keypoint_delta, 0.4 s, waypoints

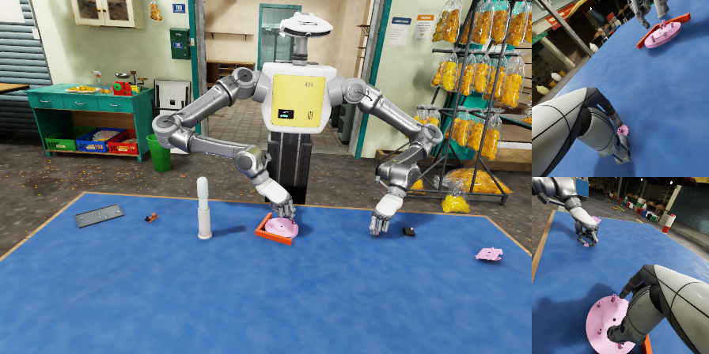R 86 556 883, 18 95 27, 74 5 -67, 36, tips 13 15 135, 16 88 136, 7 47 81, -11 43 72. L 435 624 881, -2 100 -4, 66 4 75, 8, tips 17 -34 122, 18 -68 123, 7 -48 69, -11 -46 62. Base. Camera 628, 2 43 90, 100 -5 0

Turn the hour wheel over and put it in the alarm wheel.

R499499502475501521528502472t496474499i500524498m500500500r500500500 L500502500495500494505500506t500495499i501504499m500500500r500500500 B500500500
